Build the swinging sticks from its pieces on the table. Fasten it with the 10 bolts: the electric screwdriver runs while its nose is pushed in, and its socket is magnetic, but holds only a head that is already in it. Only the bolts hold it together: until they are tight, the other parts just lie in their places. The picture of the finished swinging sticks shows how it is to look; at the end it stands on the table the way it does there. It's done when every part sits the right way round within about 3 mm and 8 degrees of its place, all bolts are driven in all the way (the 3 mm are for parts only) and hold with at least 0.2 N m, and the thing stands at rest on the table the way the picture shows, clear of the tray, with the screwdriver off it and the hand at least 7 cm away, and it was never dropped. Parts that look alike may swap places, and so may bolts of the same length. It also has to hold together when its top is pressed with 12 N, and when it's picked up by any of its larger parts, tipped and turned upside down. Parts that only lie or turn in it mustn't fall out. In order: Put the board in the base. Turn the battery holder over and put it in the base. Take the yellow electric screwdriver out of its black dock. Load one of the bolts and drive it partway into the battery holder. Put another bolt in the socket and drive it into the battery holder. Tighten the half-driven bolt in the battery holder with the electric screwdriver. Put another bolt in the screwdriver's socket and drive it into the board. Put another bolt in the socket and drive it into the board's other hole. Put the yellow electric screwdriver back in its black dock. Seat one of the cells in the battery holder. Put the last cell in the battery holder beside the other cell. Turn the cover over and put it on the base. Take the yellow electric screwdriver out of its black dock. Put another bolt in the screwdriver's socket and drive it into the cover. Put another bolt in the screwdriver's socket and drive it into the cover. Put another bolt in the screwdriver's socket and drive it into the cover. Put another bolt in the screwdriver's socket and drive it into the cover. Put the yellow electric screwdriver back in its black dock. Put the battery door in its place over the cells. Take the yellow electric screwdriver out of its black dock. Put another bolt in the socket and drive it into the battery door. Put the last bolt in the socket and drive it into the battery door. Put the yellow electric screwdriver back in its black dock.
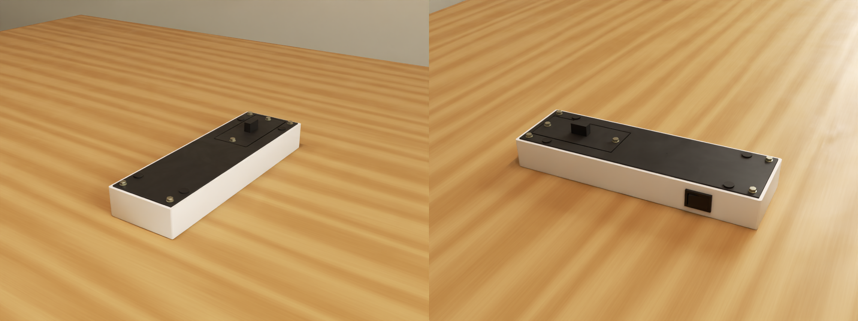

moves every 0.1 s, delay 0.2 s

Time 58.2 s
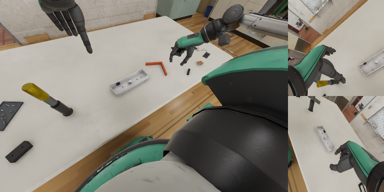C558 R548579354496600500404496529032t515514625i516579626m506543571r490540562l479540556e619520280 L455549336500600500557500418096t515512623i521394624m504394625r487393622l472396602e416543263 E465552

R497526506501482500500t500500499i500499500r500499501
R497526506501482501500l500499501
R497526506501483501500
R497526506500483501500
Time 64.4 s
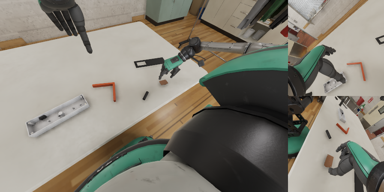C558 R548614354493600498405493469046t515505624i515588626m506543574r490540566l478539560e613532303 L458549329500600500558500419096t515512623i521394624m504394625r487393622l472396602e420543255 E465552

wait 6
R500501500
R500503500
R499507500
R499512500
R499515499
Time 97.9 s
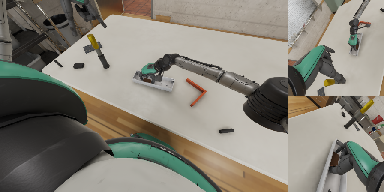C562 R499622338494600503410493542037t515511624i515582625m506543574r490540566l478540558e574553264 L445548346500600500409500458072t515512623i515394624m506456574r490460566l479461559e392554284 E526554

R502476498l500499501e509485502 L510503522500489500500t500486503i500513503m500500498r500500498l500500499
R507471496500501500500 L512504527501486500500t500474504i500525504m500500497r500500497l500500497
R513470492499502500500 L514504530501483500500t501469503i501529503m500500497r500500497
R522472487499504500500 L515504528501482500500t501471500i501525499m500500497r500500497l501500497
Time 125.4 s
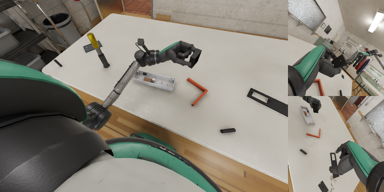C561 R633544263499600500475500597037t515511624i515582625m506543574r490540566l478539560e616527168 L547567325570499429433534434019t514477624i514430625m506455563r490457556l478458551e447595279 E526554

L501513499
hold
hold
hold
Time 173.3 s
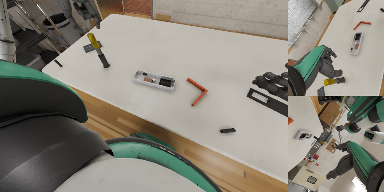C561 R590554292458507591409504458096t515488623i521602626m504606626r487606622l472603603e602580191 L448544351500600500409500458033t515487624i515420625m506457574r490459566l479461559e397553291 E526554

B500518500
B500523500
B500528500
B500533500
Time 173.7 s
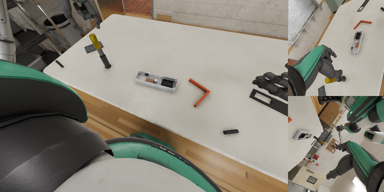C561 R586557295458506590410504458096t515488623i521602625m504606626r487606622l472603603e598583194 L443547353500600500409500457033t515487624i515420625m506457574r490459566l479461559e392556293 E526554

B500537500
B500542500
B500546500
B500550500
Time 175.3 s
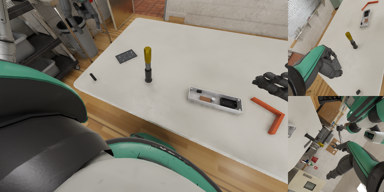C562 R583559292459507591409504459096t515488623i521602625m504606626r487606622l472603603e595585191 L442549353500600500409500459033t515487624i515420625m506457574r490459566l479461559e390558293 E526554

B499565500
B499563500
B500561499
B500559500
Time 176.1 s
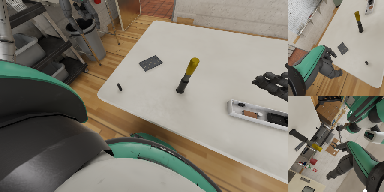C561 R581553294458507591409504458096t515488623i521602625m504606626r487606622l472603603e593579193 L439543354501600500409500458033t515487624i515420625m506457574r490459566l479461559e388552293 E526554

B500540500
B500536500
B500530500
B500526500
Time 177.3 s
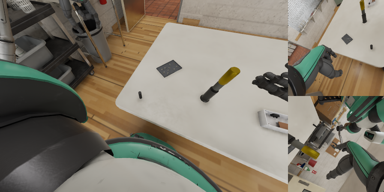C561 R592555296458507591409504458096t515488623i521603625m504606626r487606622l472603603e604581195 L450546356501600500409500458033t515487624i515420625m506457574r490459566l479461559e399555295 E526554

hold
hold
hold
hold
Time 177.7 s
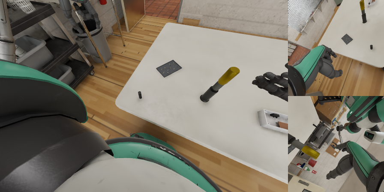C561 R592555296458507591409504458096t515488623i521603625m504606626r487606622l472603603e604581195 L450546356500600500409500458033t515487624i515420625m506457574r490459566l479461559e398555295 E526554

hold
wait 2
R500501500
R500505500
R500511499
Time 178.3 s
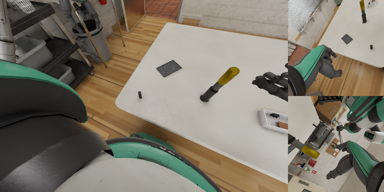C561 R592555296458507591409504458096t515488623i521603625m504606626r487606622l472603603e604581195 L450546356500600500409500458033t515487624i515420625m506457574r490459566l479461559e398555295 E526554

R500518499
R501526499
R501534499
R502538499e490507494
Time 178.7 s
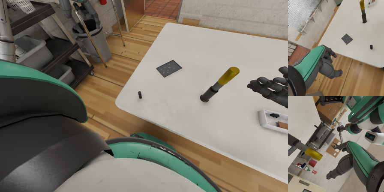C561 R592561296458506591409504458096t515488623i521603625m504606626r487606622l472603603e602583195 L450546356500600500409500458033t515487624i515420625m506457574r490459566l479461559e398555295 E526554

R501536499
R500529500
R500520500500500500500
R500512500
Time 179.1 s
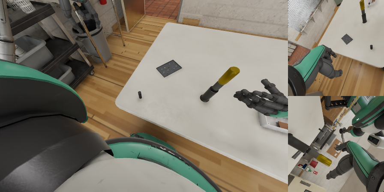C561 R592575296458506591409504458096t515488623i521603625m504606626r487606622l472603603e598586193 L450546356500600500409500458033t515487624i515420625m506457574r490459566l479461559e398555295 E526554

R500506500
hold
hold
hold
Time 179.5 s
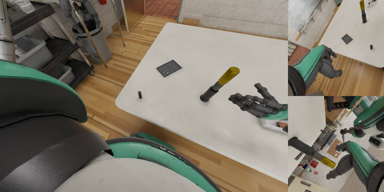C561 R592580296458506591409504458096t515488623i521603625m504606626r487606622l472603603e596587192 L450546356500600500409500458033t515487624i515420625m506457574r490459566l479461559e398555295 E526554

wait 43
R500500501
R499500503
R496500508
R494500514
R492500520
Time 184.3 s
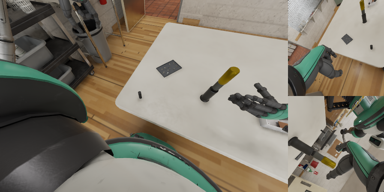C561 R592580297458506591409504458096t515488623i521604625m504606626r487606622l472603603e596587193 L450546356500600500409500458033t515487624i515420625m506457574r490459566l479461559e398555295 E526554

R490501524
R488501526e503501520
R488501527
R488502526
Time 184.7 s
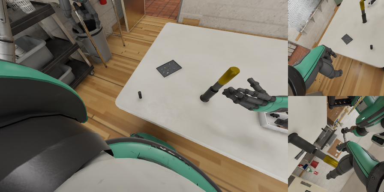C561 R589580303458506591409504458096t515488623i521604625m504606626r487606622l472603603e596588199 L450546356500600500409500458033t515487624i515420625m506457574r490459566l479461559e398555295 E526554

R488503526
R489502524
R491501521
R492501517
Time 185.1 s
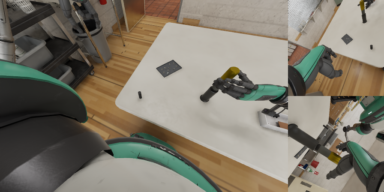C561 R585581313458506591409504458096t515488623i521604625m504606626r487606622l472603603e597589207 L450546356500600500409500458033t515487624i515420625m506457574r490459566l479461559e398555295 E526554

R494501513
R495500510
R496500508
R496500507
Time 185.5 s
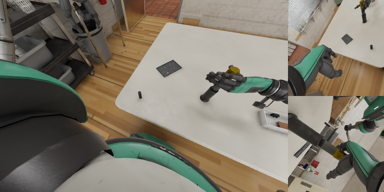C561 R581581322458506591409504458096t515488623i521604625m504606626r487606622l472603603e596589214 L450546356500600500409500458033t515487624i515420625m506457574r490459566l479461559e398555295 E526554

R497500506500499500500
R498500505
R498500504
hold
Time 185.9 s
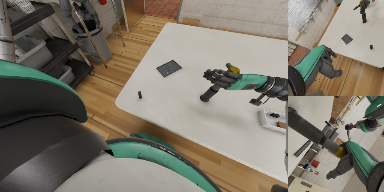C561 R579582325458506590409504458096t515488623i521604625m504606626r487606622l472603603e595589217 L450546356500600500409500458033t515487624i515420625m506457574r490459566l479461559e398555295 E526554

hold
hold
hold
hold
hold
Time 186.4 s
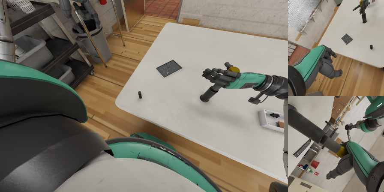C561 R579582326457506590410504457096t515488623i521604625m504606626r487606622l472603603e595589218 L450546356500600500409500458033t515487624i515420625m506457574r490459566l479461559e398555295 E526554

hold
Rt503507502i500485503m500494500r500499500
Rt510531504i500451493m500469495r500481501l500494503
Rt514556495i499437464m501438468r501443485l503465506
Rt513561484i499458437m501444446r502433453l506438486
Rt509544480i500489447m501470447r503456440l505442455
Rt506524483r501487457l500471449
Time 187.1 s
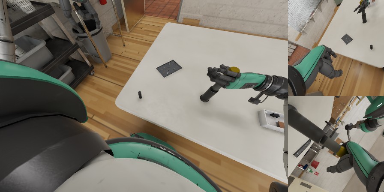C561 R579582326457506590410504457030t524517627i521553617m504570618r487581622l473592608e595589218 L450546356500600500409500458033t515487624i515420625m506457574r490459566l479461559e398555295 E526554

Rt504513488i500504488m500500489l501496467
Rt501508493i500505489m500501490r500502489l502503484
Ri500506489m500502489r500504489l502505484
Rt499500499i500507488m500502488r500504487l501508482
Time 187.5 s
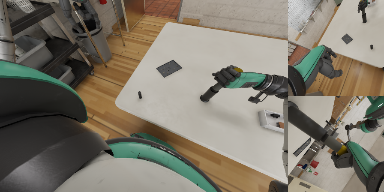C561 R579581327457505590410505457000t535558607i521537574m505538575r490533571l477533569e595589218 L450546356500600499409500458033t515487624i515420625m506457574r490459566l479461559e398555295 E526554

R500500497498501500500t499502499i500508487m500503487r500505487l500510481
R499499497498501499500i500509487m500504486r500506486
R498496498498501498500i500509486m500505486r500507485l501510481
R497492499498500498500m500505485r499508485l501510482
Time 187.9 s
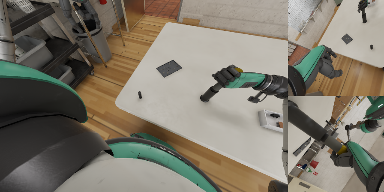C561 R579581327457504590410505457000t535561604i520536573m506537574r491533569l477532567e595589218 L450546356500600500409500458033t515487624i515420625m506457574r490459566l479461559e398555295 E526554

R497486500499500498500m500506484l501510481
R497480501499500497500r499509485
R497475502m499507484
R498471501i500509487r499509484e510491504
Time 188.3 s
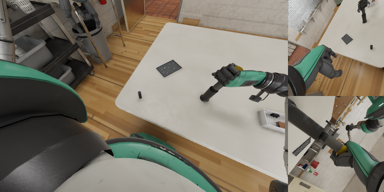C561 R578580328458506590410507457000t535561604i520536571m506536573r491532568l478532566e595589219 L450546356500600500409500458033t515487624i515420625m506457574r490459566l479461559e398555295 E526554

R500469500499501499500m499506484l501509481
R501468500
R500469500i499509487m499506483r499509484
R500468500l501510480
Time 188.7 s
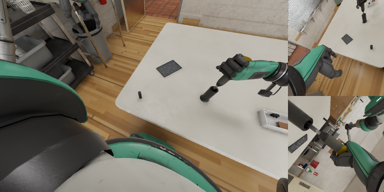C561 R577570328458507590410509457000t535561604i520535571m506536572r491532567l479531566e599586220 L450546356500600500409500458033t515487624i515420625m506457574r490459566l479461559e398555295 E526554

R500470500r499509484
R500473500l501510480
R499479499i499509487m499507483
R499486499r499509484l501509480
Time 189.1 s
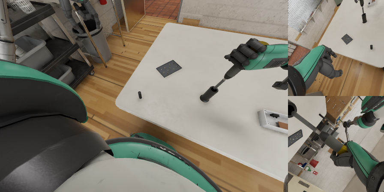C561 R577558328459508591410509458000t535561604i520535571m506535571r491531567l479531565e602583224 L450546356500600500409500458033t515487624i515420625m506457574r490459566l479461559e398555295 E526554

R500492499
Rl501509479
hold
Rm499507483
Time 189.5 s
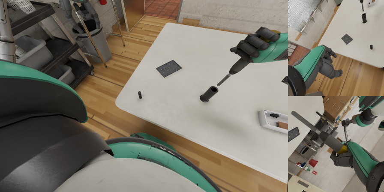C561 R577550328459508591410509458000t535561604i520535570m506535571r491531566l479530565e603581226 L450546356500600500409500458033t515487624i515420625m506457574r490459566l479461559e398555295 E526554

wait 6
Rm499507482
hold
hold
Rm498507483
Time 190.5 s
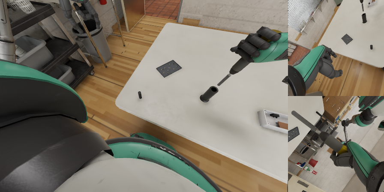C561 R577550328459507591410509458000t535560605i520535570m506535571r491531566l479530565e603581226 L450546356500600500409500458033t515487624i515420625m506457574r490459566l479461559e398555295 E526554

Rl500509480
Rt500503498i500510487r498510485
hold
Rl500509480
hold
hold
Rl500509480
hold
hold
Rr498510486
Rm499508484l499509480
hold
hold
hold
hold
Ri500509487r499510486
hold
Rm498508485
Rl500510480
hold
Rr498510487
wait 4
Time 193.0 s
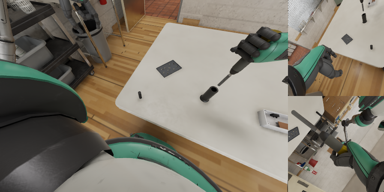C561 R577550328459507591410509458000t535561604i520535571m506534570r491530566l479529564e603581226 L450546356500600500409500458033t515487624i515420625m506457574r490459566l479461559e398555295 E526554

Ri501509487
hold
hold
hold
hold
Ri500509487m499508485
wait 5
Rr499510487
hold
hold
Rm498508486
hold
hold
hold
Ri499509487
hold
hold
hold
hold
Rl500509481 Li500499500
Lt500503501i499495501
Rm499508485 Lt500511501i499487501
Ri500509487 Lt500519500i500480499
Lt501521498i501481497
hold
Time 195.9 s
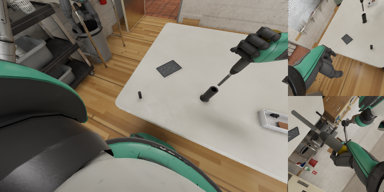C561 R577550328459507591410509458000t535561604i519535571m505535571r491530566l479529564e603581226 L450546356500600500409500458045t515494626i514410627m506457574r490459566l479461559e398555295 E526554

Rr498510487 Lt500507498
Li500498500
hold
hold
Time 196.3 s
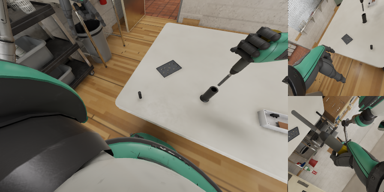C561 R577550328459507591410509458000t535561604i519535571m505535571r491530566l479529564e603581226 L450546356500600500409500458071t515511623i515395624m506457574r490459566l479461559e398555295 E526554

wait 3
R499498500
R495496501
R489492503499499500500i501509486
R479486505
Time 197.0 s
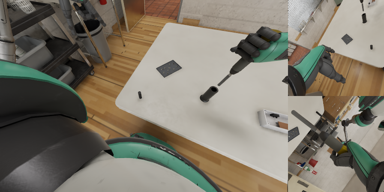C561 R577550328459507591410509458000t535561604i519535571m505535571r491530566l478529564e603581226 L450546356500600500409500458071t515512623i515394624m506457574r490459566l479461559e398555295 E526554

R471481507500498499500
R462477508500498499500
R458475509500498500500e497493521
R455474510499498500500
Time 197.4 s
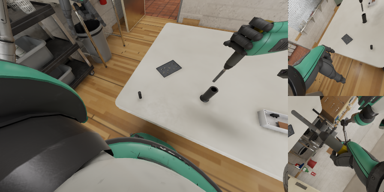C561 R569546330457508590410509457000t535561604i520535571m505535571r491530566l479529564e602580230 L450546356500600500409500458071t515512623i515394624m506457574r490459566l479461559e398555295 E526554

R456475511499498500500
R456475511500498499500
R456476511500498499500
R455475510500497500500i500509486
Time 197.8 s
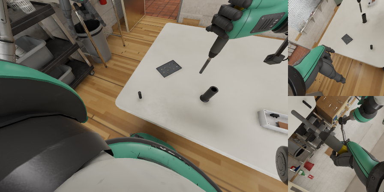C561 R550535335454508589412509454000t535561604i520535571m505535571r491530566l479529564e600577239 L450546356500600500409500458071t515512623i515394624m506457574r490459566l479461559e398555295 E526554

R456475510
R459477509499498500500
R465480507
R475485505
